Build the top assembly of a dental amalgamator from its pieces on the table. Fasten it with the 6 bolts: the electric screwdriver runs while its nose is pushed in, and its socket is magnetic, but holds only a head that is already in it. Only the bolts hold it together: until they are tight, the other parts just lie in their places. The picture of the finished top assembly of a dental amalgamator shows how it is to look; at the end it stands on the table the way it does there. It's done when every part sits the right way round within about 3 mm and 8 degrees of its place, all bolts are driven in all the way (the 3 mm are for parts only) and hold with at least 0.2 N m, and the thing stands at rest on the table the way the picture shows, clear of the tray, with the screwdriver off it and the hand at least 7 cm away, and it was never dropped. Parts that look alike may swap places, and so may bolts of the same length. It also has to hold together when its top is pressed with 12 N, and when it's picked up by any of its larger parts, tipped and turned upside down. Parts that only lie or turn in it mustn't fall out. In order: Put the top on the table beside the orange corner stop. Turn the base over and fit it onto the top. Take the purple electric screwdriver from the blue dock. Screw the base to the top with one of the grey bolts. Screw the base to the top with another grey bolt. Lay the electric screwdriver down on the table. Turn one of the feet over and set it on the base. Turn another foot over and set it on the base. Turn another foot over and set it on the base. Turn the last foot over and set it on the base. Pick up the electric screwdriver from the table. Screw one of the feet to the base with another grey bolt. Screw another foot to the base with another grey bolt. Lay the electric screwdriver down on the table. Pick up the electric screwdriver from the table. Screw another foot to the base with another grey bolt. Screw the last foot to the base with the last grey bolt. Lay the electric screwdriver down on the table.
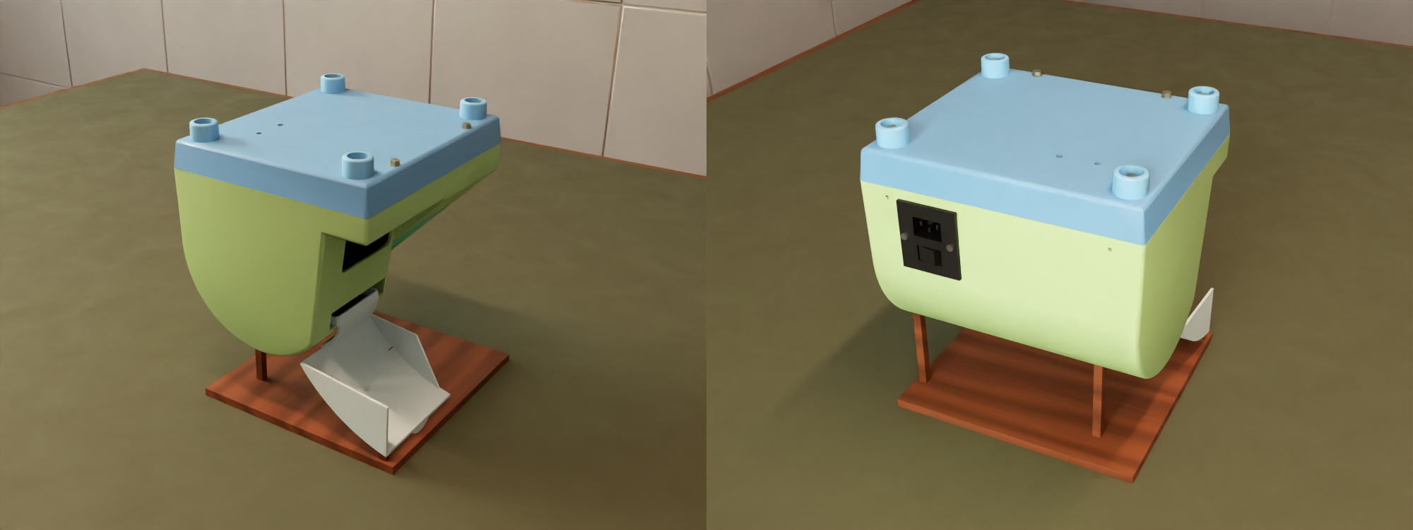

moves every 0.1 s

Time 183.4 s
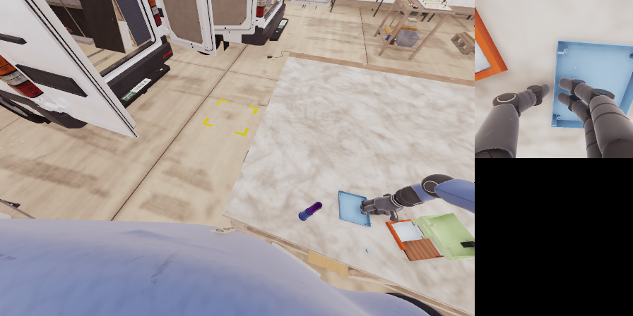C556 R681728311500600501404499529013t500482677i515517677m485517678e690568230 E521557

Rt500505500i500496500m500496500
Rt500505500i500496500m500496500
Rt500505500i500497501m500496501
Rt500505500i500497501m500496501
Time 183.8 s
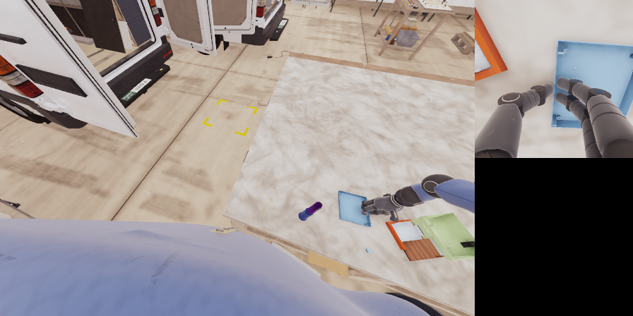C556 R681728311500600501404499529003t500488677i515514678m485513678e690568230 E521557

Rt500505500i500496500m500496500
Rt500500499i500495500m500495500
Rt500499500i500495500m500499500
Rt500506498i500498499m500496499
Rt500518492i500491495m500489495
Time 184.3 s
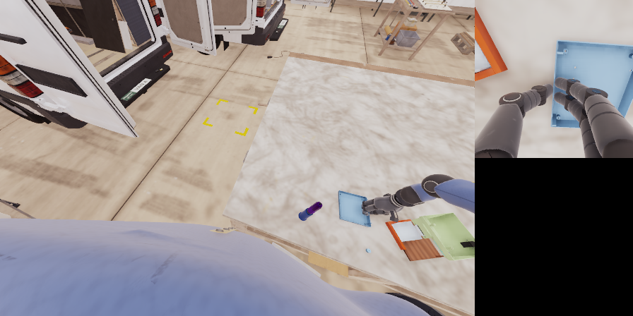C556 R681727311500600501404499529000t500488677i515510678m485511678e690568230 E521557

Rt500528485i500482491m500481490
Rt500529483i500478489m500478489
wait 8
R499495499
R499490499
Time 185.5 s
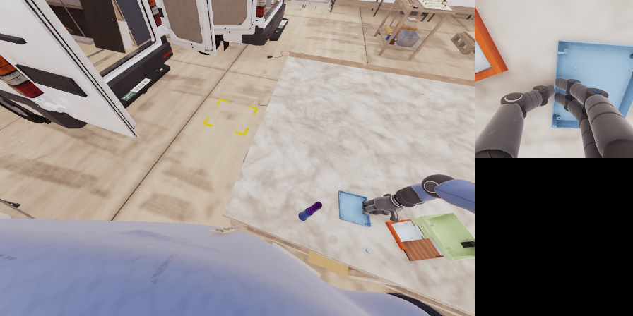C556 R681727311500600501404499529000t500492676i515510677m485510677e690568230 E521557

R499484500499498498500
R498479501499496497500
R496477501499494495500
R495477501499492493500
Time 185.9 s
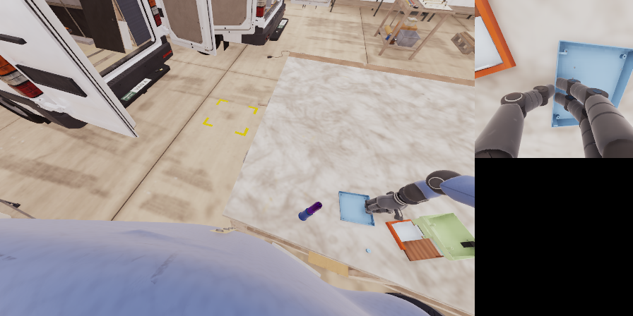C556 R680720311504600500403504524000t500492676i515510677m485510677e690564228 E521557

R495480501498489492500
R495483502498488491500
R495484503499487490500
R494485502499486490500m500478489
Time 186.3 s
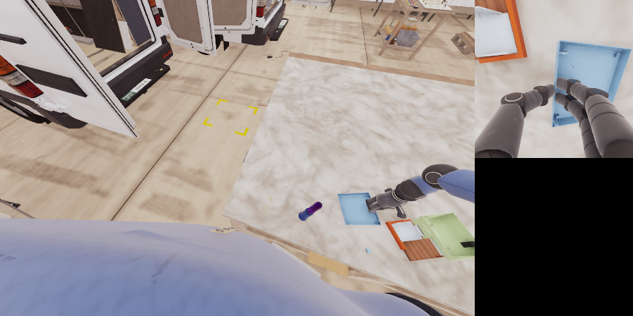C556 R679713312517599500402517507000t500492676i515510677m485510677e690562229 E521557

R493486502500487490500
R492486503500487489500
R491487503501487489500e500496506
R491487503501487490500
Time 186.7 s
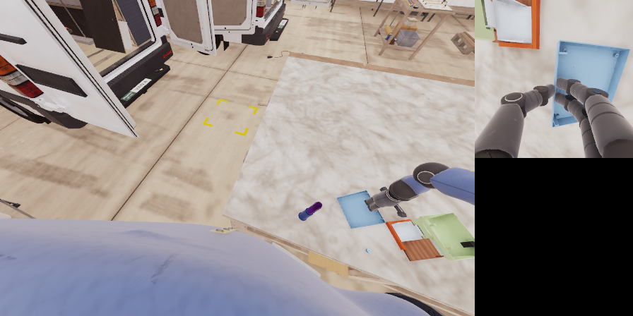C556 R677707314531595505406532487000t500493675i515510677m485510677e690560231 E521557

R491488503502487490500t500526485i500478489
R491489504503487490500e500506492
R491489504503487491500e501510487
R491488503503487491500
